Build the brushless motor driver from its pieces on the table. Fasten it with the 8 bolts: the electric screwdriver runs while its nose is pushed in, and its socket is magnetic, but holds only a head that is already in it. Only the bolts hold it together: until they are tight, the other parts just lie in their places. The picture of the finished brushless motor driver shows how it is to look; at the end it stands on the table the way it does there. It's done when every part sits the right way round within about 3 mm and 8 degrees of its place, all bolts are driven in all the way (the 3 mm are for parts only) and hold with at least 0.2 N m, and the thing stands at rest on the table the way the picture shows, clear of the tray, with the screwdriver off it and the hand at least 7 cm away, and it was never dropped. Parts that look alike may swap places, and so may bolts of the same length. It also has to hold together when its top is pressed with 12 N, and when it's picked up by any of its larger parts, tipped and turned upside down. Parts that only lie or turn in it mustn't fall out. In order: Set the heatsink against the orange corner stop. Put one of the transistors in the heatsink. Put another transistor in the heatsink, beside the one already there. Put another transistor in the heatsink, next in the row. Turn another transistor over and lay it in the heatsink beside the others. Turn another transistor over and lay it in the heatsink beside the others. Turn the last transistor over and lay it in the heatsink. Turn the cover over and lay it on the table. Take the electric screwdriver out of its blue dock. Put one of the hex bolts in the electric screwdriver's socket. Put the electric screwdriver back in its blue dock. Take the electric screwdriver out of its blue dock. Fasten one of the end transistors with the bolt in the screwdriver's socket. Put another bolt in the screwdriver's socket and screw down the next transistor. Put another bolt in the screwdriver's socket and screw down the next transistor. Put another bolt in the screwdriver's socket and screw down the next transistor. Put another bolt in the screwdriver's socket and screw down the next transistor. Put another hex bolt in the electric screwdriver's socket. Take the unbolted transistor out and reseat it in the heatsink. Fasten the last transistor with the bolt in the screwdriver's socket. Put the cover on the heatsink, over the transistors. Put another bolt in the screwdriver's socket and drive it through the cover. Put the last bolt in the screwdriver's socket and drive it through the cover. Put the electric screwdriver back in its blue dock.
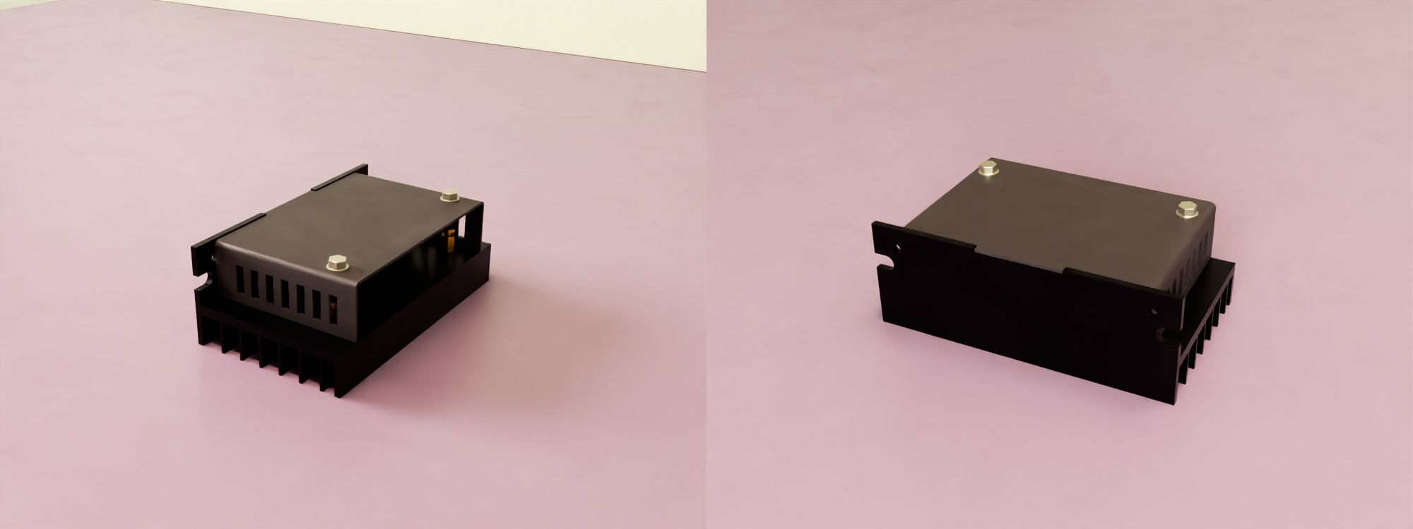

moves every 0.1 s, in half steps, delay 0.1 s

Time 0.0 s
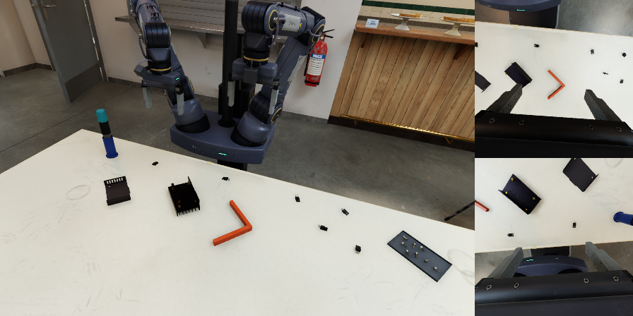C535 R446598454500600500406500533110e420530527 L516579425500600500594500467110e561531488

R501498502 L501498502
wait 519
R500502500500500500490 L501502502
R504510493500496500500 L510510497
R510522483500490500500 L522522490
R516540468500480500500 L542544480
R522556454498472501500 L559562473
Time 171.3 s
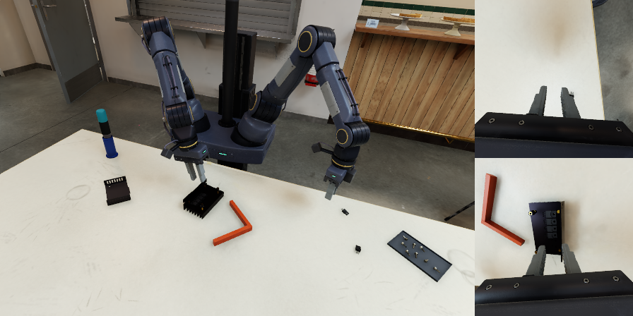C535 R476644422527596491415528545028e439543485 L590646409500600500566500575024e565539467

R458466528481492454500 L579528509499526498500
R456464527481494454500 L556528507500520500500
R454462528478494452500 L533524505
R456462527478494452500 L511514503
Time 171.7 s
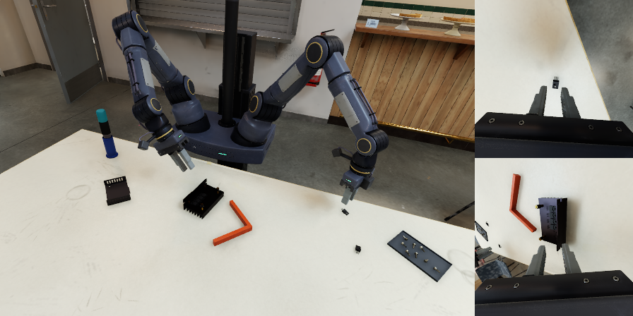C535 R468637427557580480428560535028e413543495 L605652410499600500578500562024e571544462

R454462528478494452500
R456460527479496454500 L501500502
R456460527477496457500
R459464524480496460500
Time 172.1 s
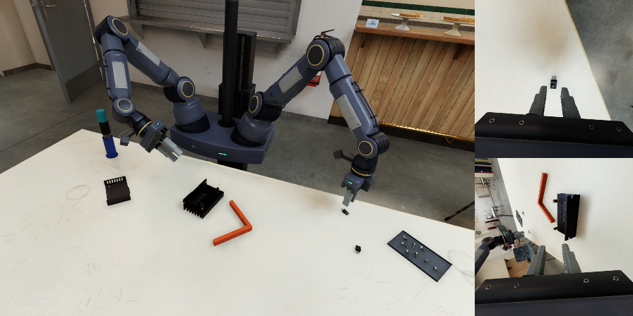C535 R458629432580553472451585521028e392550507 L606654410500600500578500562024e572546461

R470474519486496471500 L498498501
R481484514491498482500
R492492508495500491500
hold
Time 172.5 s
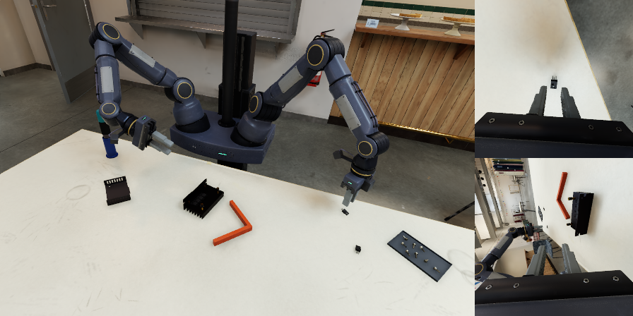C535 R453624435588535469467594512028e383556513 L606654410500600500578500562024e572546461

hold
hold
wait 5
L501504502
L501510502
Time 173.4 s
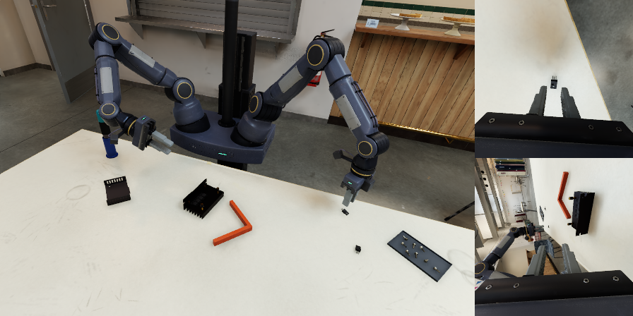C535 R453624435589534469468594512028e382557514 L606654410500600500578500562024e572546461

L501522502
L501532502
L501536502
L501532504
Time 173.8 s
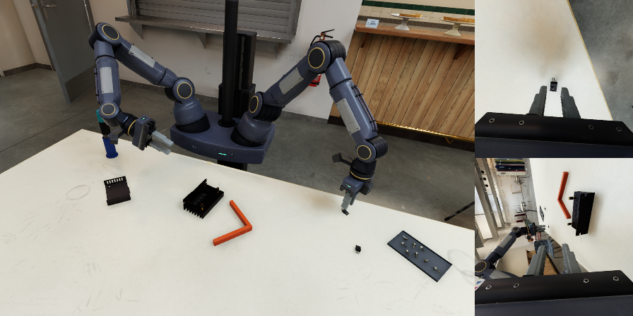C535 R453624435589534469468594512028e382557514 L606658410500600500578500562024e573548459

L501524502
L500516500
hold
hold
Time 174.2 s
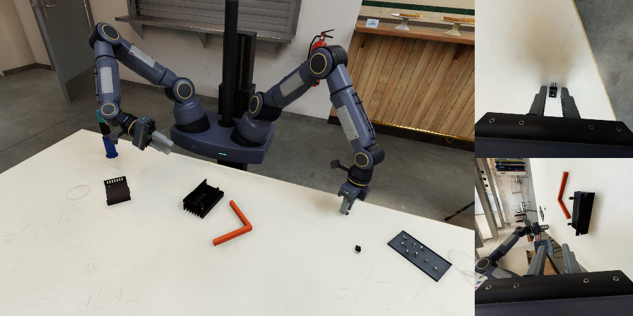C535 R453624435589534469468594512028e382557514 L606664410500600500578500562024e574550456

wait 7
L499500502500500500494
hold
hold
hold
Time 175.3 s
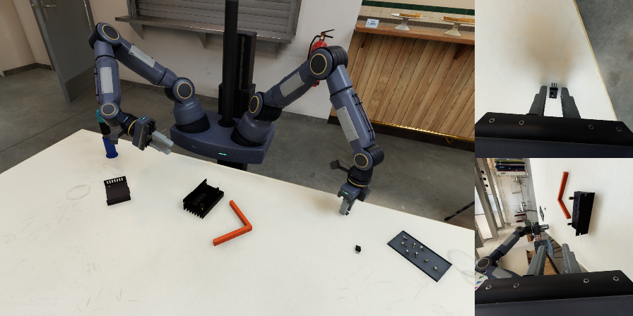C535 R453624435589534469468594512028e382557514 L606664410500600500578500562024e574550456

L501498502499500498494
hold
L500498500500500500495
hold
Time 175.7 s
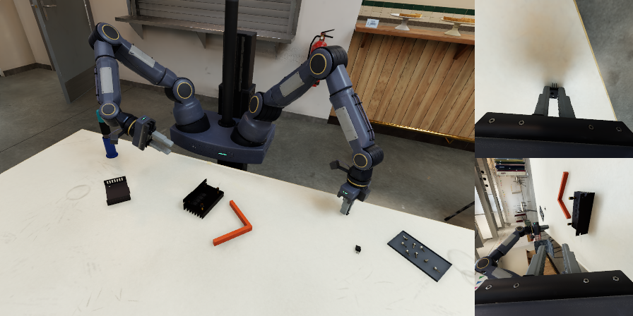C535 R453624435589534469468594512028e382557514 L606664410501600500578500562013e574550456

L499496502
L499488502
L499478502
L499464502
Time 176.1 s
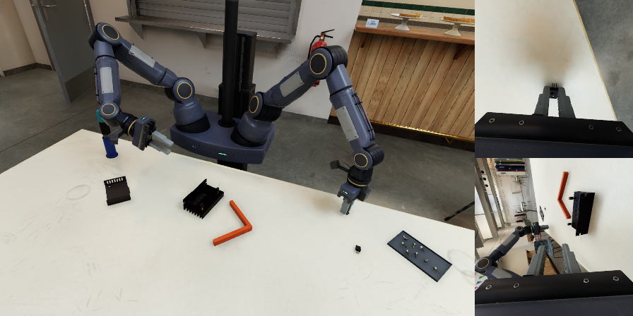C535 R453624435589534469468594512028e382557514 L606664410500600500578500562013e574550456

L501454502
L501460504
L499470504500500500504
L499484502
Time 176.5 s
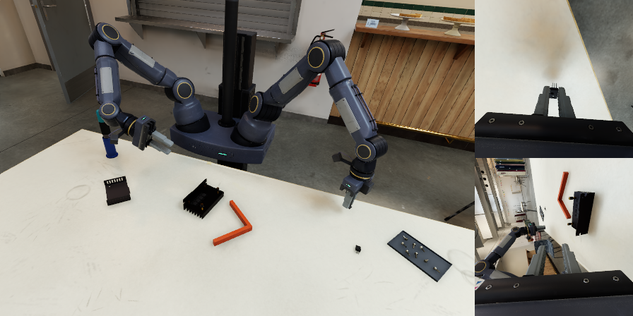C535 R453624435589534469468594512028e382557514 L606657410500600500578500562014e572546460

hold
hold
hold
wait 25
L498492501
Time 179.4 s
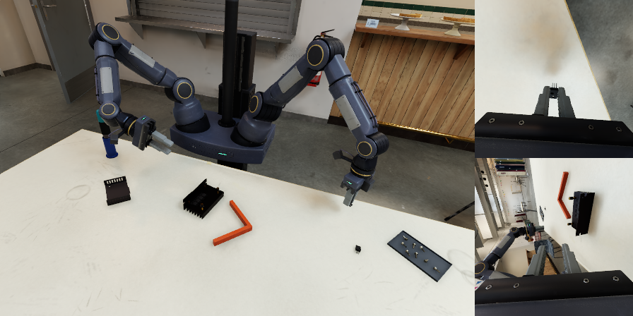C535 R453624435589534469468594512028e382557514 L606654410500600500578500562013e572546461

R499498502 L498482501
R498496501 L485472504501498504500
L463466508503496512500
L433468513508494521500
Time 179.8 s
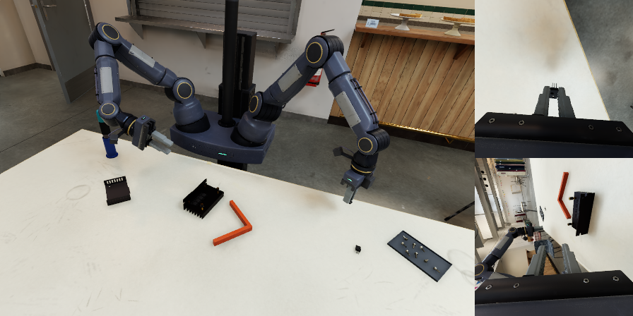C535 R452624435589534469468594512028e382557514 L604650411498600501578501563013e571544462

L405476516510490528500
L383484520514488534500
L375486523516488535500
L375486523517488537500
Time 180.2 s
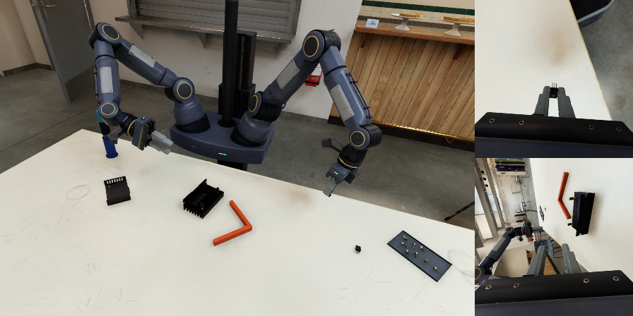C535 R452624435589534469468594512028e382556514 L584646414478597507572511569013e569541466

L374484523517486537500
L377482522518488534500
L377480520519488536500
L379480520519488536500
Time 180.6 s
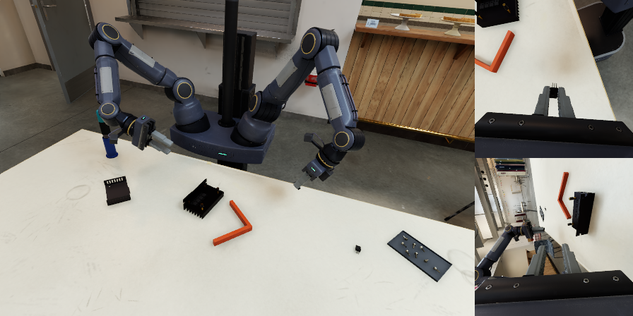C535 R452624435589534469468594512028e382556514 L558643418454587516562518577013e568540466

L381484521520488534500
L379484522522490533500
L383482519522492533500
L384482516520492534500
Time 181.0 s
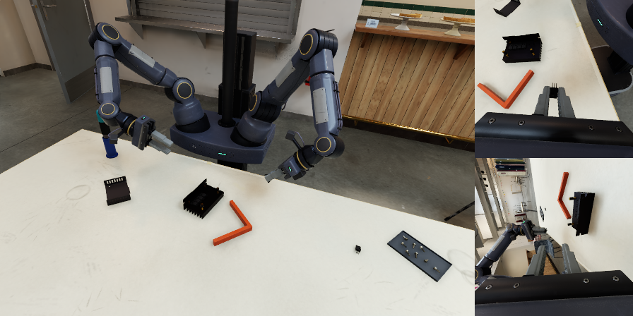C535 R452624435589534469468594512028e382556514 L536640422436573523552520583013e567541463

L380484517522492533500
L382484517522492533500
L379482520524492535500
L383480519524492533500
